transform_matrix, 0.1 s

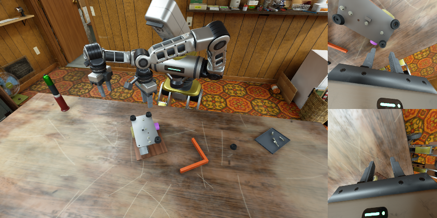R 379 -280 173, 0 0 -100, -100 0 0, 44. L 396 -41 182, 0 1 -100, -57 -82 -1, 39. Base. Camera 871 215 635, -69 -25 -68, -34 94 -1
right matrix: -0.003 -1.000 0.001 0.379 -1.000 0.003 -0.003 -0.280 0.003 -0.001 -1.000 0.173; gripper: 0.044
left matrix: 0.821 -0.571 0.002 0.396 -0.571 -0.821 0.014 -0.041 -0.006 -0.013 -1.000 0.182; gripper: 0.039
base: 0.000 0.000 0.000

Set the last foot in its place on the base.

right matrix: -0.003 -1.000 0.001 0.379 -1.000 0.003 -0.003 -0.280 0.003 -0.001 -1.000 0.172
left matrix: 0.821 -0.570 0.002 0.396 -0.570 -0.821 0.015 -0.041 -0.007 -0.013 -1.000 0.184
